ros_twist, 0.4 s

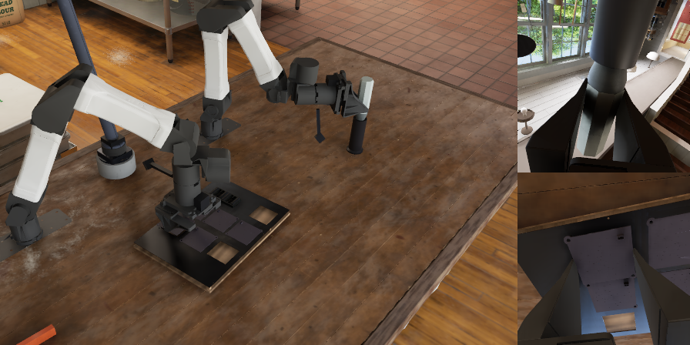R 300 -57 36, 0 1 -100, -11 99 1, 60. L 420 530 143, 65 76 -3, -76 65 0, 34. Camera 1034 -653 883, -51 62 -60, 75 66 4

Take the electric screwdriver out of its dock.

right_twist: {linear: {x: 0.001, y: 0.000, z: -0.019}, angular: {x: 0.00, y: 0.01, z: -0.02}}
right_gripper: {position: 0.057}
left_twist: {linear: {x: 0.000, y: 0.000, z: 0.000}, angular: {x: 0.00, y: 0.00, z: 0.00}}
left_gripper: {position: 0.024}
